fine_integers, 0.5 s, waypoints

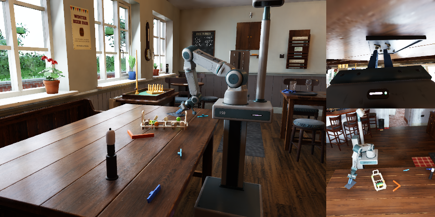R -225 -462 18, -31 -73 -61, 92 -39 0, 15. Base. Camera 1695 92 444, -92 -33 -19, -34 94 0
-22547,-46213,1825,20446,13565,-9984,1464,0,0,0

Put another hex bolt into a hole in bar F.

-22491,-46171,1526,20520,13634,-9935,762,-7,-10,1
